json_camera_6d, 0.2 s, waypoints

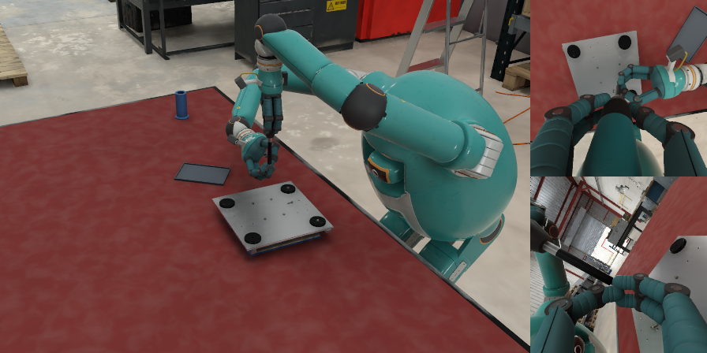R 15 -22 1518, 40 48 -78, -53 81 23, 0, tips 0 -2 127, 12 2 130, -12 3 130. L 10 -127 1456, -1 86 51, -22 -50 84, 22, tips 0 19 145, 12 -18 146, -12 -21 146. Base. Camera 913, 2 -86 -52
{"right": {"position": [0.015, -0.022, 1.518], "rotation": [-0.748, -0.325, -0.579, -0.533, 0.813, 0.232], "gripper": 0.000, "thumb": [0.000, -0.002, 0.127], "index": [0.012, 0.002, 0.130], "middle": [-0.012, 0.003, 0.130]}, "left": {"position": [0.010, -0.127, 1.456], "rotation": [-0.975, 0.106, -0.195, -0.222, -0.500, 0.837], "gripper": 0.022, "thumb": [0.000, 0.019, 0.145], "index": [0.012, -0.018, 0.146], "middle": [-0.012, -0.021, 0.146]}, "base": [0.000, 0.000, 0.000]}

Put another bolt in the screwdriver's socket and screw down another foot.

{"right": {"position": [0.016, -0.023, 1.517], "rotation": [-0.747, -0.326, -0.579, -0.534, 0.813, 0.231], "gripper": 0.000, "thumb": [0.000, -0.002, 0.127], "index": [0.012, 0.000, 0.129], "middle": [-0.012, 0.001, 0.129]}, "left": {"position": [0.011, -0.128, 1.457], "rotation": [-0.988, -0.092, 0.121, 0.151, -0.494, 0.856], "gripper": 0.007, "thumb": [0.000, -0.013, 0.128], "index": [0.012, 0.005, 0.135], "middle": [-0.012, 0.008, 0.132]}, "base": [0.000, 0.000, 0.000]}
